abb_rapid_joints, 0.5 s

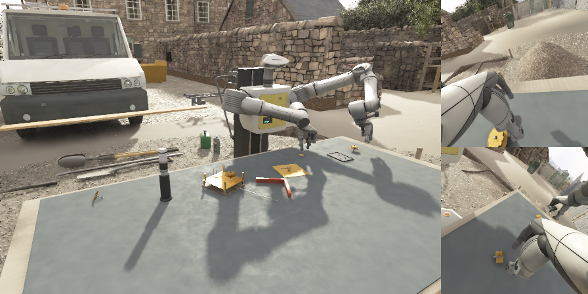R joints 91 58 -89 114 -66 43 147, 452 -30 54, 1 -4 -100, -9 99 -4, 18, tips 15 27 134, 17 74 135, 7 47 80, -11 44 71. L joints 107 63 -112 100 -91 98 -7, 568 336 64, 26 11 -96, 44 -90 2, 25, tips 15 -22 122, 17 -80 124, 7 -47 80, -11 -44 71. Torso joints 510. Base. Camera 1476 -1063 549, -84 43 -33, 46 89 -1
T_ROB_R: MoveAbsJ [90.9,57.8,-89.4,113.8,-65.9,43.4,147.3], vmax, fine, tool0;
T_ROB_R: g_MoveTo 18.1;
T_ROB_R: Set_thumb [14.6,26.5,133.9];
T_ROB_R: Set_index [16.6,74.4,135.3];
T_ROB_R: Set_middle [7.2,47.3,80.1];
T_ROB_R: Set_ring [-11.0,43.6,70.8];
T_ROB_L: MoveAbsJ [106.9,62.6,-111.9,100.5,-90.8,97.5,-6.8], vmax, fine, tool0;
T_ROB_L: g_MoveTo 25.5;
T_ROB_L: Set_thumb [14.9,-21.8,122.3];
T_ROB_L: Set_index [16.6,-80.2,123.6];
T_ROB_L: Set_middle [6.8,-46.8,79.9];
T_ROB_L: Set_ring [-11.0,-43.7,71.1];
Set_torso [510.4];
Set_base [0.0,0.0,0.0];

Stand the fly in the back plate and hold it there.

T_ROB_R: MoveAbsJ [90.0,58.4,-89.5,114.4,-66.4,42.0,147.8], vmax, fine, tool0;
T_ROB_R: g_MoveTo 18.2;
T_ROB_R: Set_thumb [15.2,26.3,134.0];
T_ROB_R: Set_index [16.5,74.5,135.3];
T_ROB_R: Set_middle [7.1,46.6,79.2];
T_ROB_R: Set_ring [-11.0,43.5,70.3];
T_ROB_L: g_MoveTo 25.9;
T_ROB_L: Set_thumb [15.1,-22.2,122.3];
T_ROB_L: Set_index [16.5,-80.0,123.6];
T_ROB_L: Set_middle [6.8,-46.8,80.0];
T_ROB_L: Set_ring [-11.0,-43.7,71.2];
